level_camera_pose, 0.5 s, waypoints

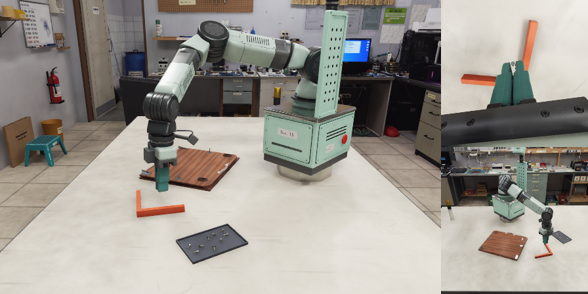R -161 412 850, -4 100 -2, 51 0 -86, 6. Camera 487, 0 33 94, 100 -1 0
R460603463496600498551500414006

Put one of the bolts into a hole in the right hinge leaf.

R439606497514596523586500448007
